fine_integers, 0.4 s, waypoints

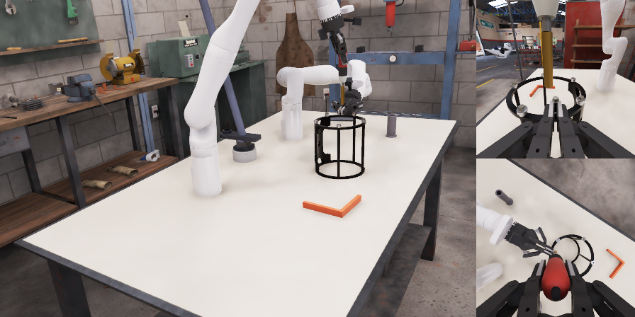R 387 96 404, 24 15 -96, 54 -84 1, 31. L 376 123 203, 7 -99 -13, -100 -7 0, 4. Camera 917 -1345 588, -54 77 -34, 83 55 -8
38726,9569,40400,-29133,-8653,-4232,3060,37644,12336,20316,13651,-12655,11909,350

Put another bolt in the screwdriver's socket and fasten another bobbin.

37859,10189,39730,-29027,-8849,-4066,129,37637,12331,19955,13725,-12752,11860,0
